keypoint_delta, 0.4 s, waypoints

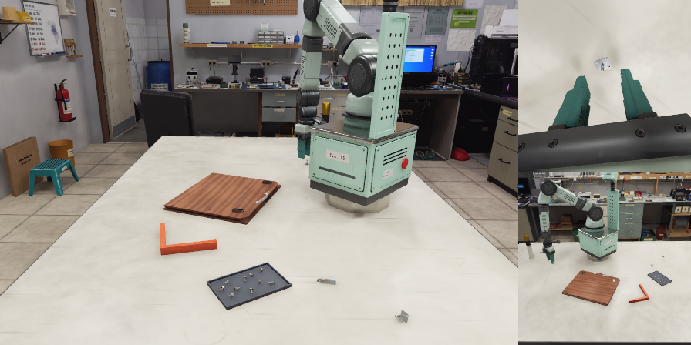R 186 443 1506, 0 100 0, -66 0 -75, 40. Camera 487, 0 33 94, 100 -1 0

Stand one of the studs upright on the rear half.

R502507501485500478514500522
